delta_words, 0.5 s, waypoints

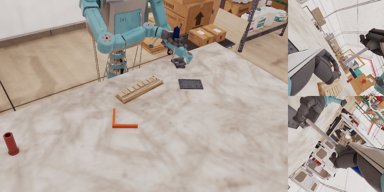R 266 775 1415, 58 5 -81, 81 2 58, 0, tips 37 63 103, 20 34 73, 6 33 72. L 231 934 1461, -88 -24 -40, -42 2 91, 0, tips 18 -41 106, 19 -51 107, 7 -44 70. Base. Camera 1060, 4 64 77, 100 -6 0

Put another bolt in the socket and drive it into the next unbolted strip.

R left 38 down 4 near 16 tipaway 1 cw 4t498502499i503512481m500511484 L right 23 down 11 away 10 tipaway 6 cw 1 tipright 9t501494496i501504496m500500500
